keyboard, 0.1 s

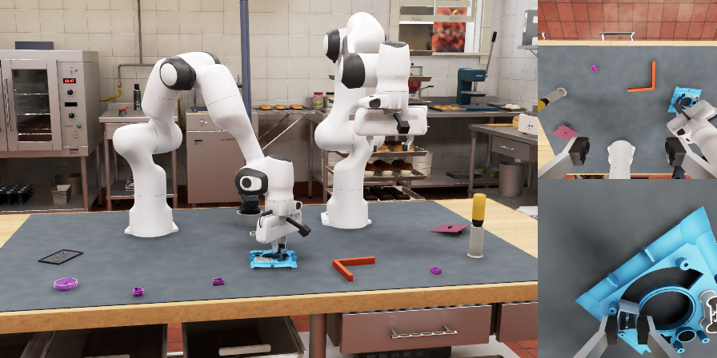R 34 578 1759, 0 100 -2, -57 -1 -82, 19. L 336 243 1621, 0 100 0, -99 0 -16, 80. Camera 612, 0 20 98, 100 0 0

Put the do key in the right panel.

R> a1 f2 x19
